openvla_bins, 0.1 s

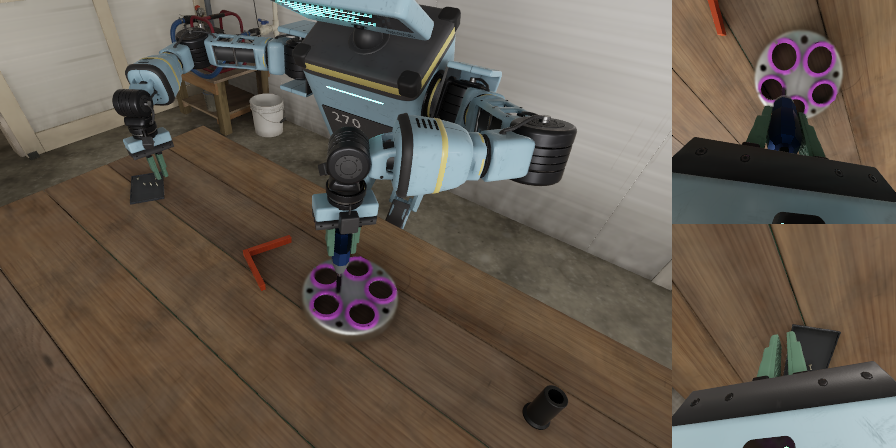R -511 -147 1073, 4 78 62, -75 44 -50, 10. L 11 46 723, -4 75 66, 98 -10 18, 33. Base. Camera 713, 4 -75 -67

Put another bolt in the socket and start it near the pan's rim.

113 123 137 130 127 132 23 128 128 128 128 128 128 0 128 128 128
